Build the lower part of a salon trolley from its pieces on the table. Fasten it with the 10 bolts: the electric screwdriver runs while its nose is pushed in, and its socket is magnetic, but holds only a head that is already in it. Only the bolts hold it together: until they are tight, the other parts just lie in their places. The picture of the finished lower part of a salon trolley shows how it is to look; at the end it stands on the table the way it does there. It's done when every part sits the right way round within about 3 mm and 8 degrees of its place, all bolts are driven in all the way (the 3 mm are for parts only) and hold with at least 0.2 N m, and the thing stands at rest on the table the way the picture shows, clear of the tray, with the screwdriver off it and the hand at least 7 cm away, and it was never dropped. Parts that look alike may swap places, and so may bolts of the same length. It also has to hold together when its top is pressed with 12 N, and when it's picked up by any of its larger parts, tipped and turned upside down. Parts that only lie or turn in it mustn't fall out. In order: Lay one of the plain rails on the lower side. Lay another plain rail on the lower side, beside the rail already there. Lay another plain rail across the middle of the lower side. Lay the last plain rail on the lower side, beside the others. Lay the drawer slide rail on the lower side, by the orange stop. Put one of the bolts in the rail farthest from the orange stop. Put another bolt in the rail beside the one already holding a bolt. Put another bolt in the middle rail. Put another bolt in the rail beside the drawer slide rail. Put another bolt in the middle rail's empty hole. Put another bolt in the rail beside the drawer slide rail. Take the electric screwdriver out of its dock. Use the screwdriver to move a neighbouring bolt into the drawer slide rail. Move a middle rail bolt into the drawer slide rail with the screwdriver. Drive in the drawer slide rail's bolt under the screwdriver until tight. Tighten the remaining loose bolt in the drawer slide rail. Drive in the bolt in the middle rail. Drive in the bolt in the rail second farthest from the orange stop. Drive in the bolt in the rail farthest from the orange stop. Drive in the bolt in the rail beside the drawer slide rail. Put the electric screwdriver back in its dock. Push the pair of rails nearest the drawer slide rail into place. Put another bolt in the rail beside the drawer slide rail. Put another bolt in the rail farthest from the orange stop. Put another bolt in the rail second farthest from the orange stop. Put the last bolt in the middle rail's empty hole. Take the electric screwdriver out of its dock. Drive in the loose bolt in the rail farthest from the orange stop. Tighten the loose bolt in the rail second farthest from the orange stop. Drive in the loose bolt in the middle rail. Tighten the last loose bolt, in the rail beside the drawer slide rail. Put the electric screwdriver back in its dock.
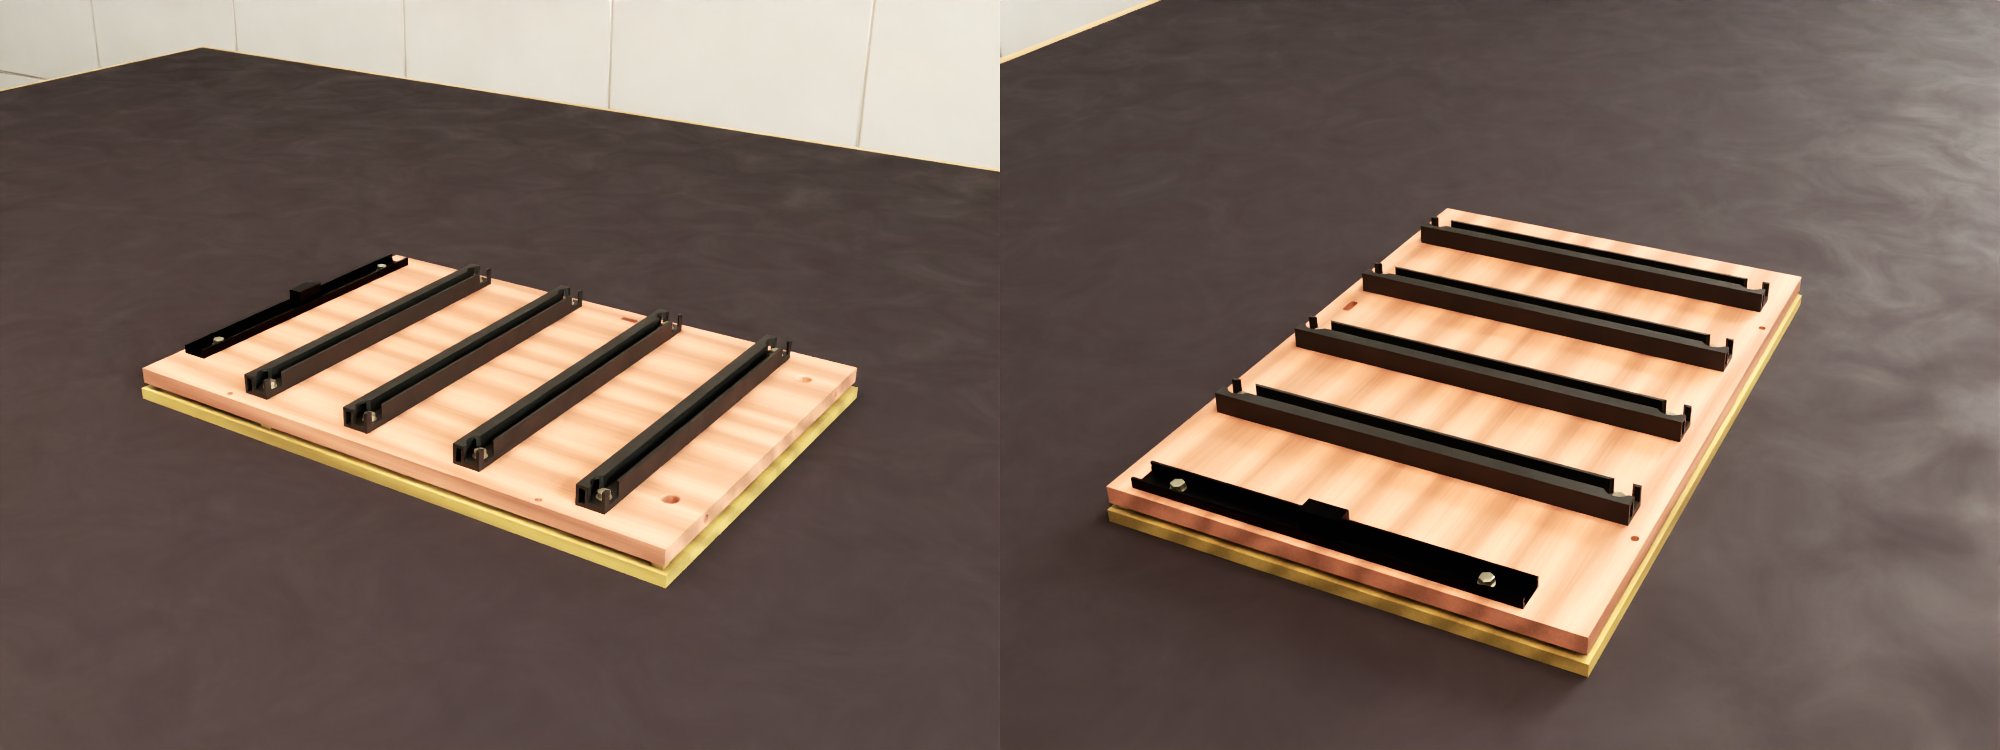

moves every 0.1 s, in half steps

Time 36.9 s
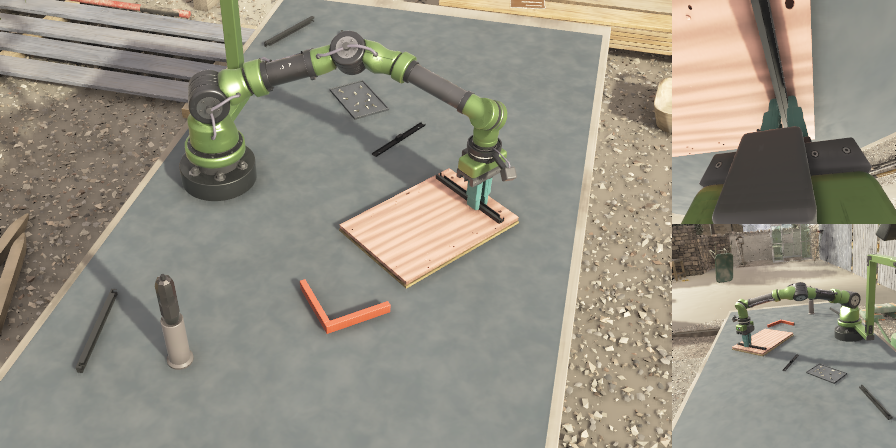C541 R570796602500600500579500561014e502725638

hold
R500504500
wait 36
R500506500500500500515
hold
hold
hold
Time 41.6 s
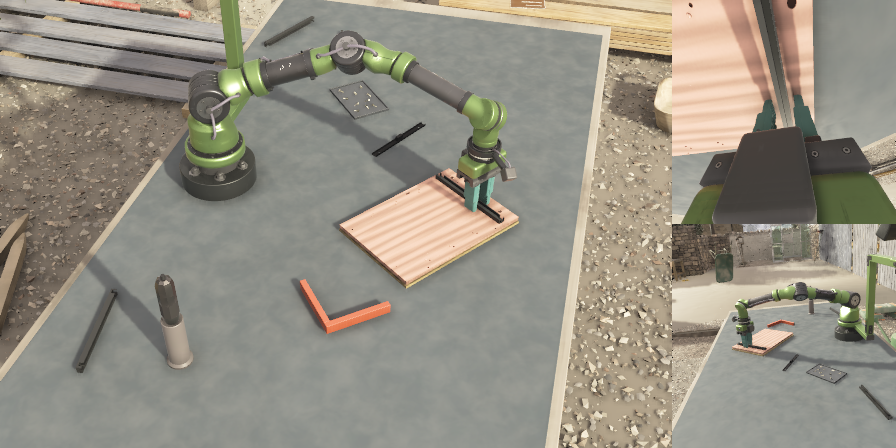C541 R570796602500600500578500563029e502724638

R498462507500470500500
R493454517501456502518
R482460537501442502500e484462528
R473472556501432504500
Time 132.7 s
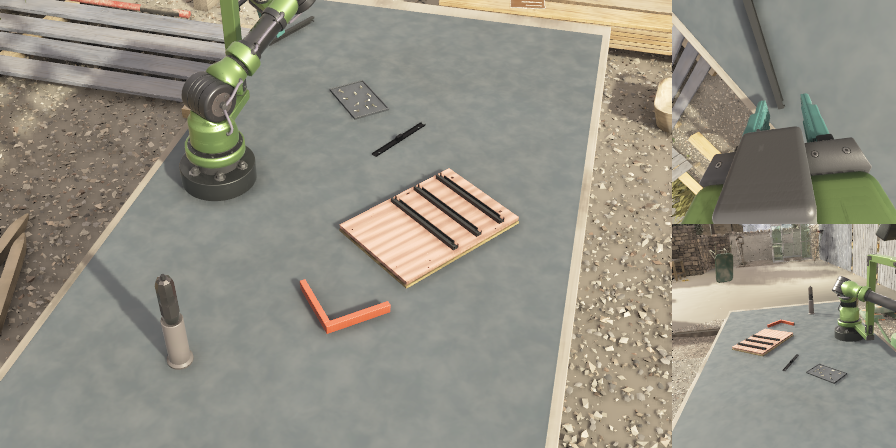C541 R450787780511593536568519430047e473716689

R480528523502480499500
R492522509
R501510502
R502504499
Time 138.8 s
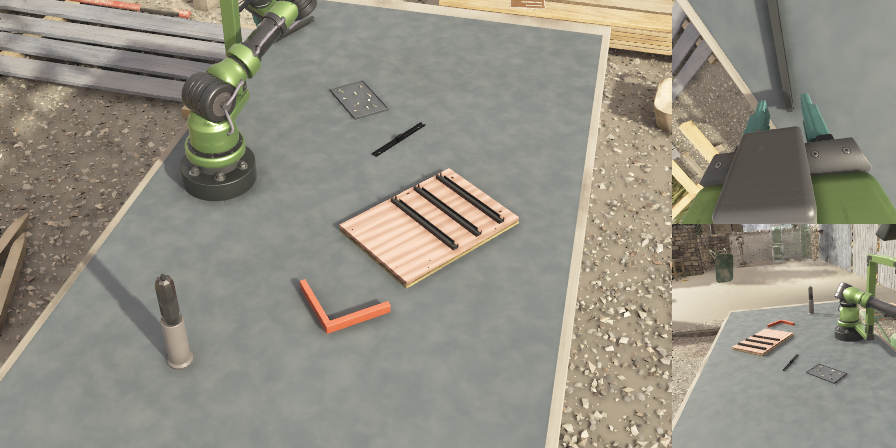C541 R447792783508592538574520436047e473721691

R502508499499500503500
R502514499497500503500
R502520499497500503500
R501524497e507522502
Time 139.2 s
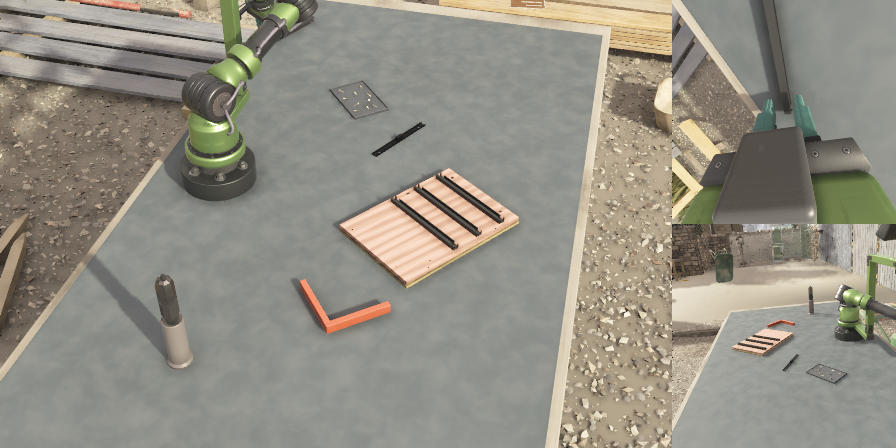C541 R448795782506593536574520436029e473723692

R501522497498500501500
R500518500
R498512501
hold
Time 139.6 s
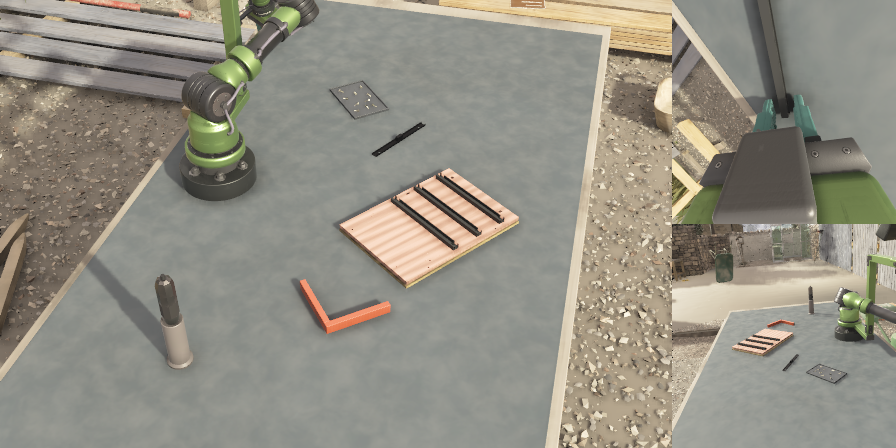C541 R447798782506593535574520436029e474726693

R500502500
R500502500
R500502500500500500472
hold
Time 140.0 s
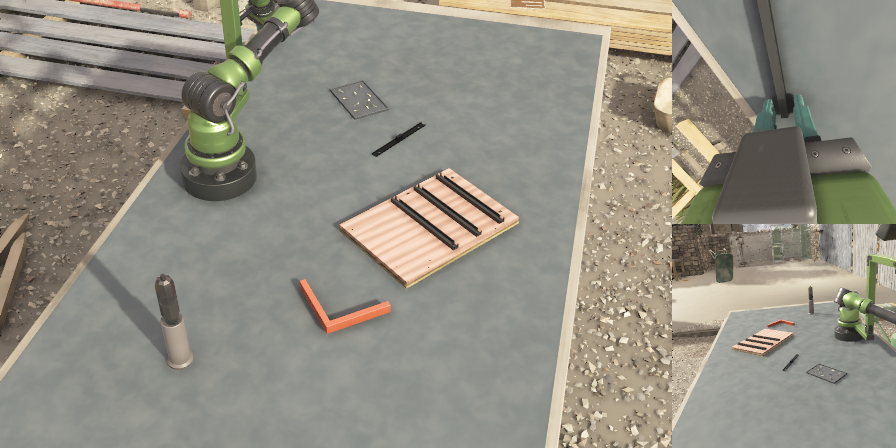C541 R447799782506593535574520436027e474726693

hold
hold
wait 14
R500498500
R500490500
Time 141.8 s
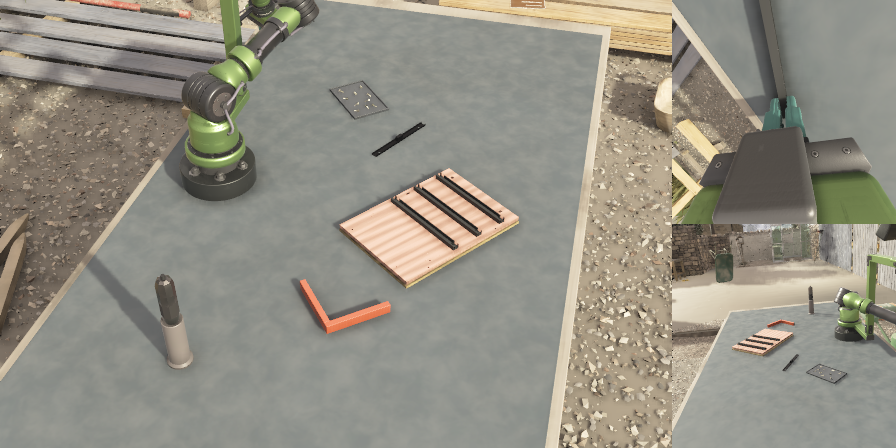C541 R447799782506593535574520436010e474726693

R500480500
R501466497e502486493
R503454491497502499500
R513454469494506495500
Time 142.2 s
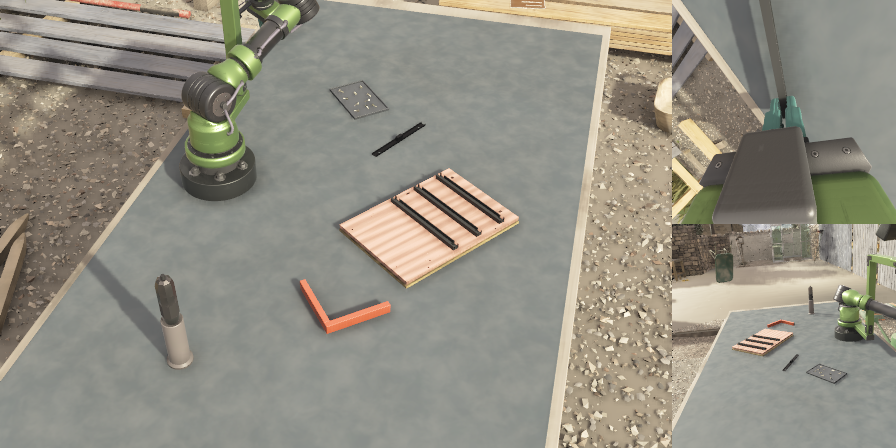C541 R448792781506594535573520435010e474723691

R523462447491512492500
R533474423484518490500
R539482404479520488500e512450457
R540486393479522486500
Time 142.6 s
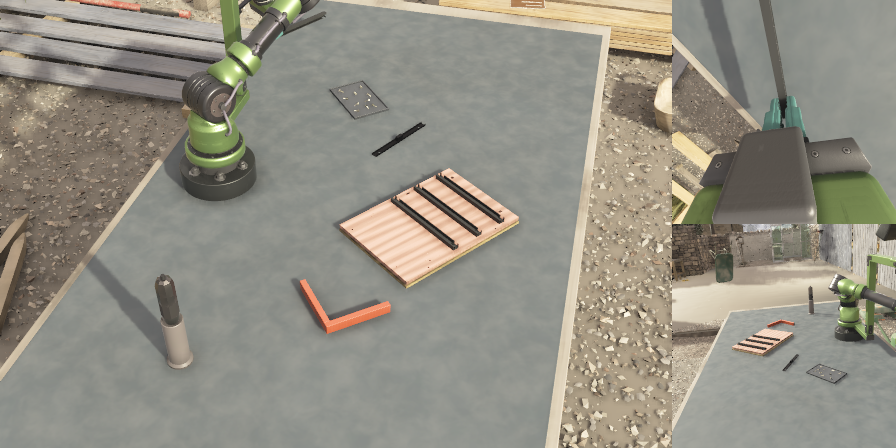C541 R454785766516596525567508426010e476712683

R537488390477524486500
R538490392477524488500e503456457
R540488393476522489500
R542486391476522489500
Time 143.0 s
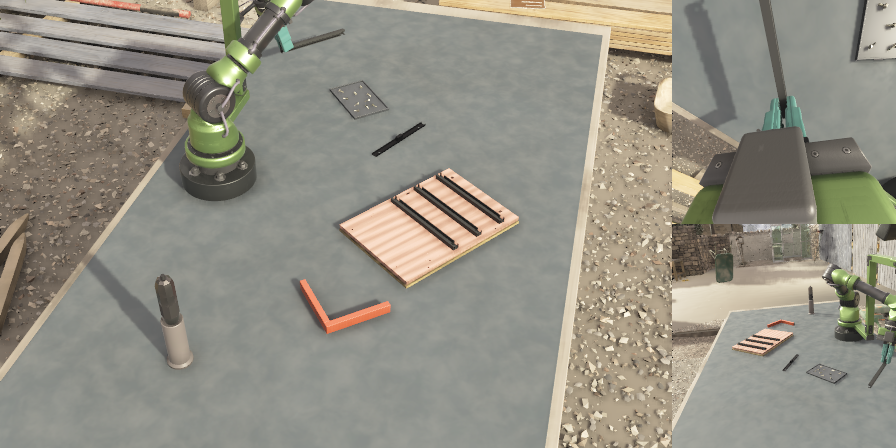C541 R463783744528596506554490416010e477702673

R543486388476524489500e500462452
R543488388476524491500
R541488389474522491500
R539486390474522491500
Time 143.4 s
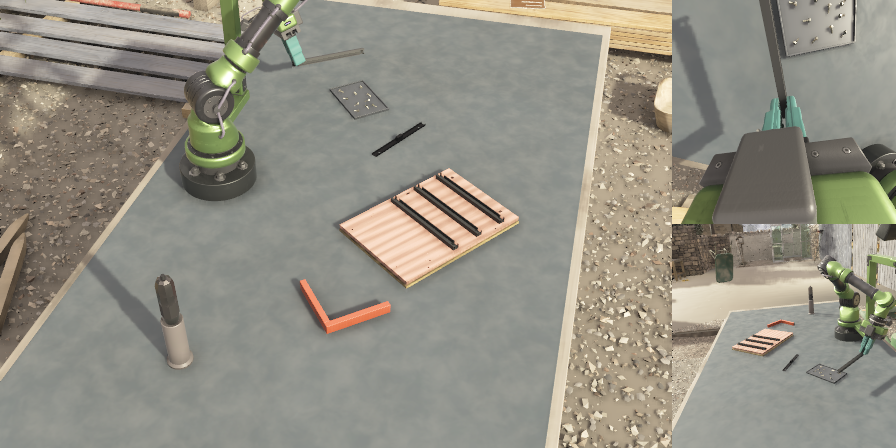C541 R472780720534593485538472412010e477694663

R535486391474522491500e491470457
R536486393474524491500
R538486394475526493500
R545488396474530496500
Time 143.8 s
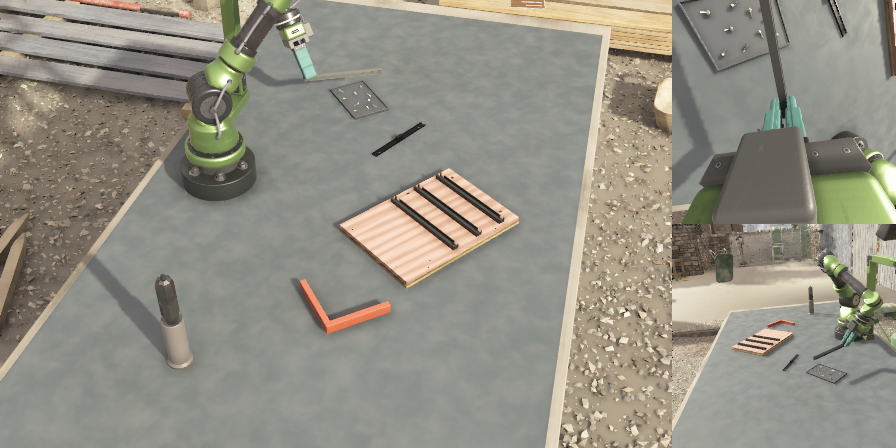C541 R480777698535586463520455413010e474688654

R552492396472534496500e501492470
R552494398472536496500
R551496401472536498500
R552496402473538500500
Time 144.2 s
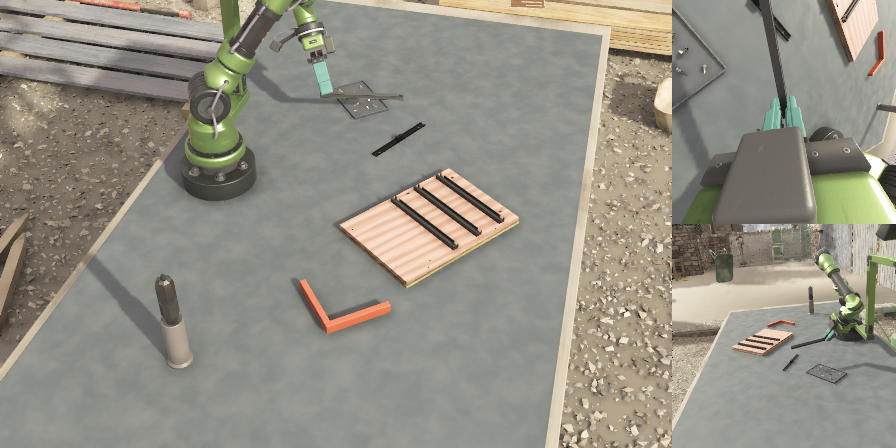C541 R491775676524576439498438422010e475687648

R552496404473538500500
R550496405473536502500
R548496406474536504500e524518484
R541498403476536505500
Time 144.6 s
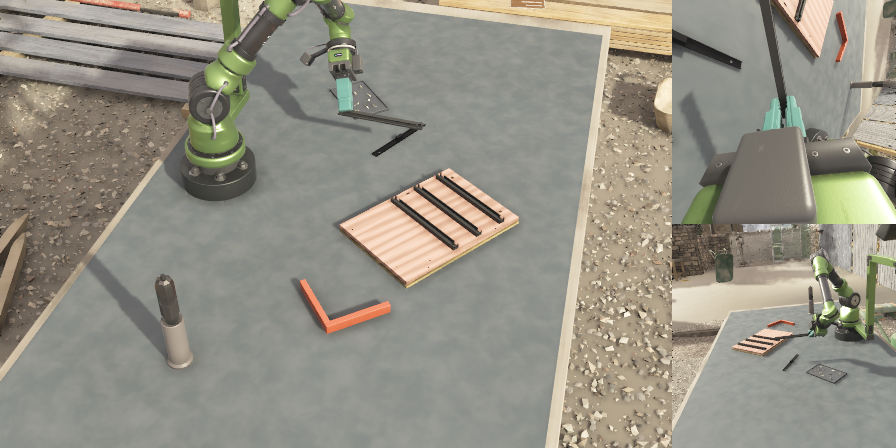C541 R500774659506564424481426436010e478689645

R536502401480534504500
R526510400489532504500
R513518400494532502500
R507522400498530501500e514512445
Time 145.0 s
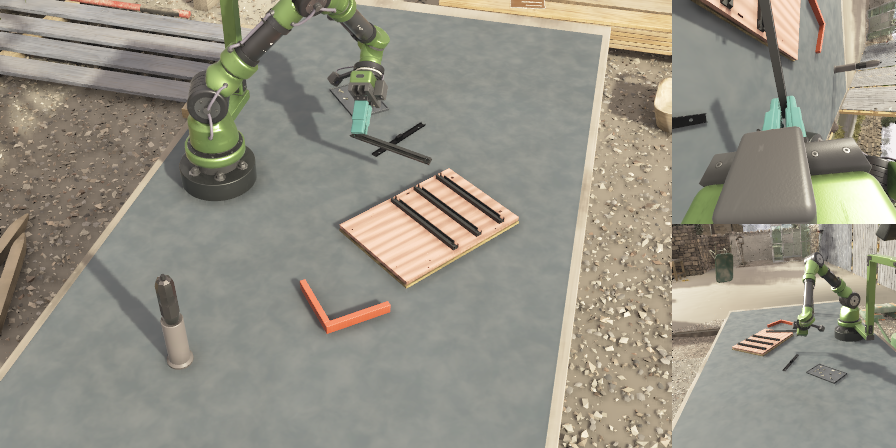C541 R507776635481555418468418453010e482692638

R505526400498528501500
R505526400500528500500
R505524402499528498500
R506526417499526498500
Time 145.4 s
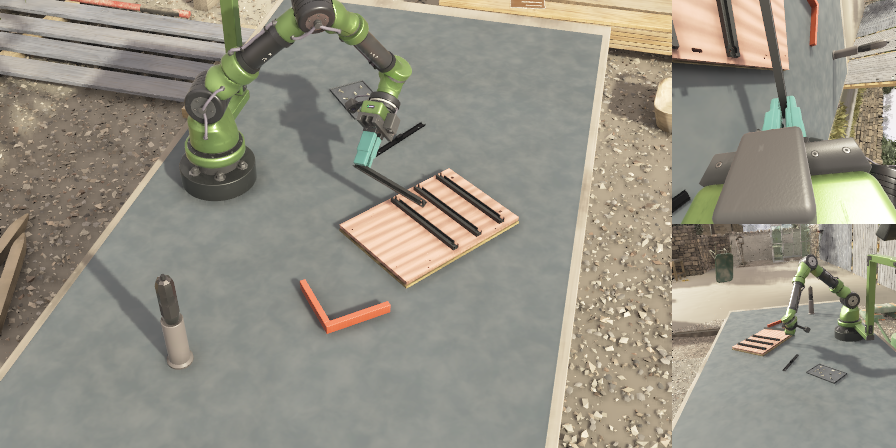C541 R508782614464554424459418461010e485694626

R505532436500520500500e517526459
R505538461500512500500
R503542482
R501538496
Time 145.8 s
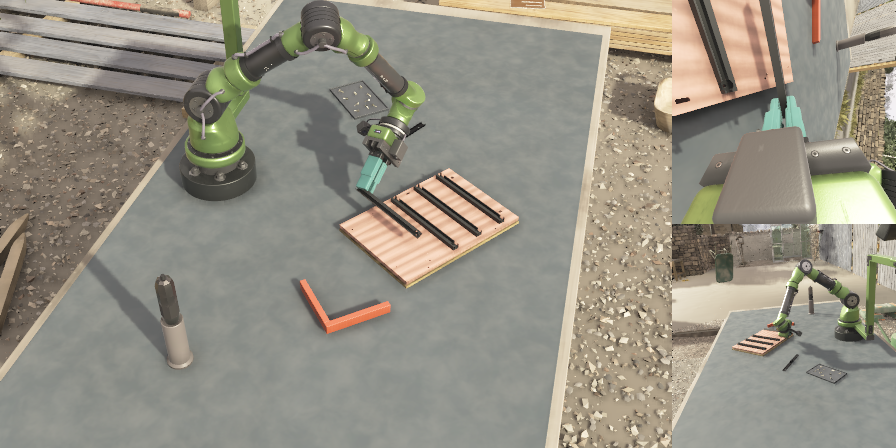C541 R509788604457554428455418466010e489700620

R500530500
R501518502
R500510500
R500504500
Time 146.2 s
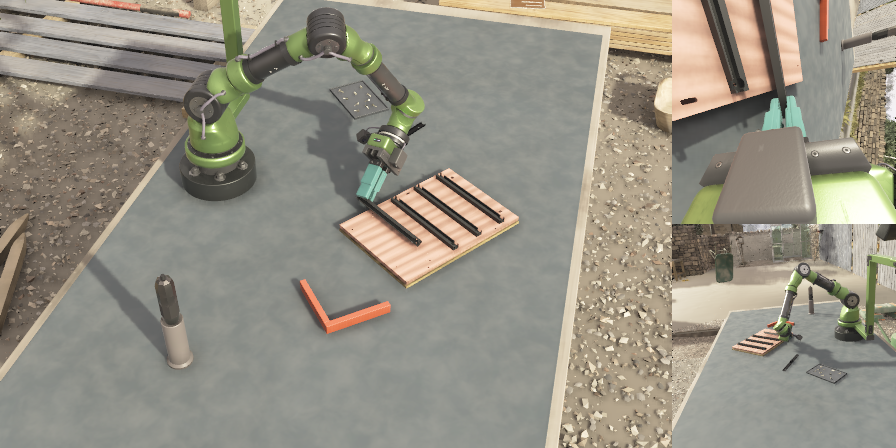C541 R509794604457554428455418465010e491703620

hold
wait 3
R500500500500500500516
hold
hold
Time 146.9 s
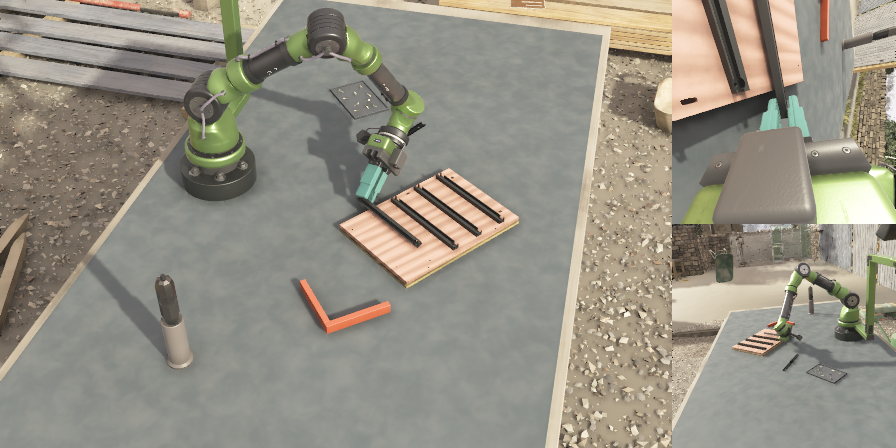C541 R509794604457554428455418465023e491703620

hold
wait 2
R501500502
R503498503
R505492509
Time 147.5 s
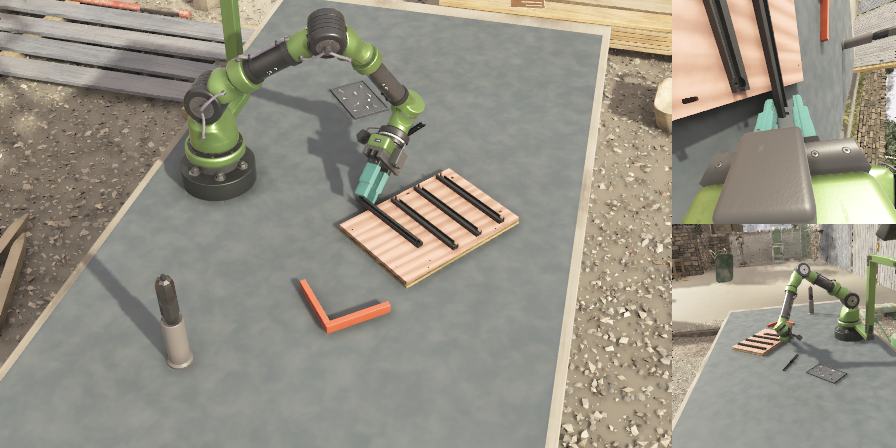C541 R509794604457554428455418465026e491703620

R509488514502500499500
R511486515507502496505
R511486507518502490500
R510490493530504482500
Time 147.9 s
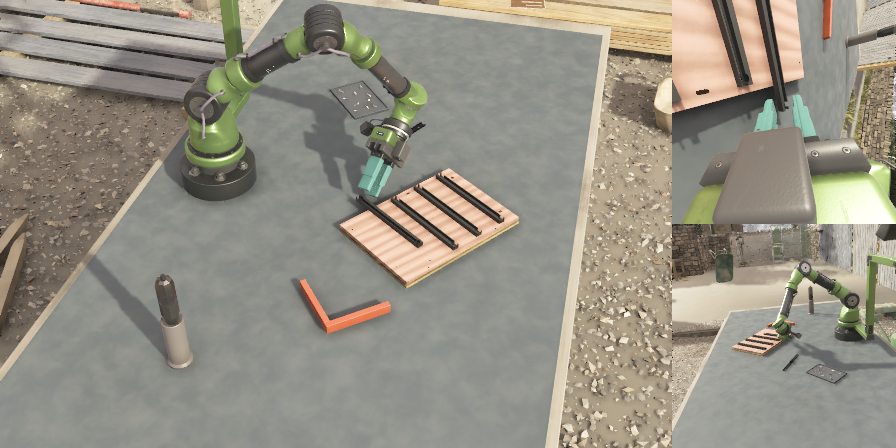C541 R511791607458560432452422461026e489701620

R511496480546508473500e432456416
R510496470558510463505
R509494468562512458497
R511494469562514456500
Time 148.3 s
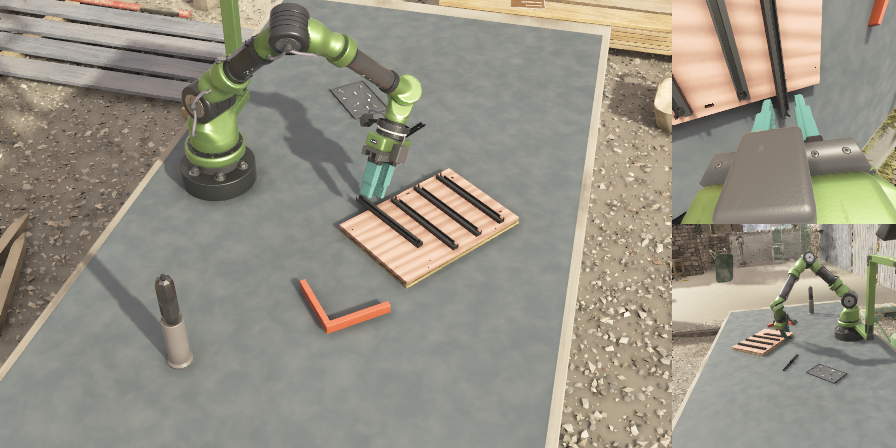C541 R513790602473589464433456440031e471691601

R511492469556514458500e392482422
R511492474545512463500
R507496481530510474500
R503502489516506485500
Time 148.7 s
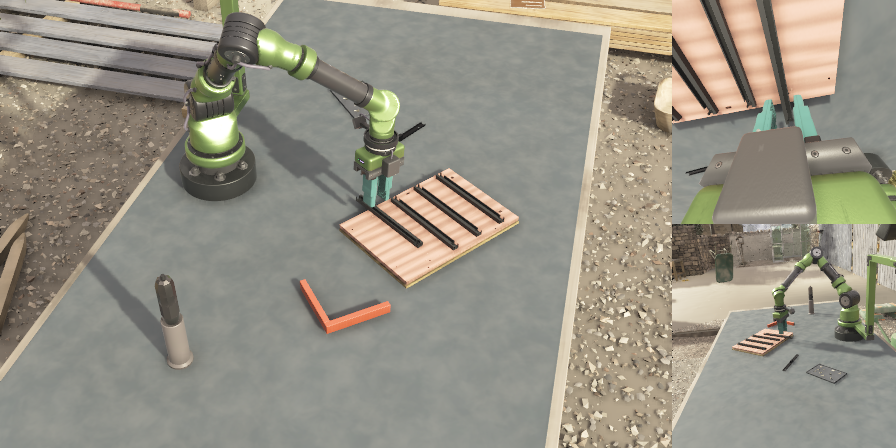C541 R516789597496600497421495438028e453689588

R503502495
hold
R500500500
hold
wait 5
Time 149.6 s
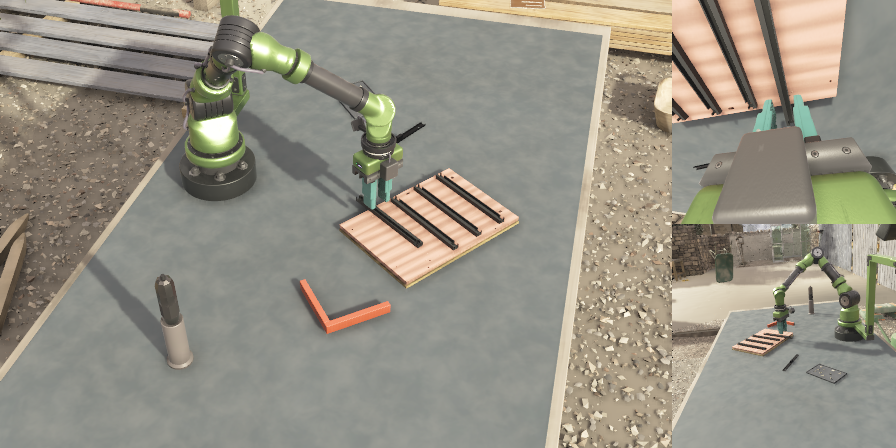C541 R516789596499600500421499439028e452689587

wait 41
R501502497
R505506494500498500500
R510512491
R511518488500496500500
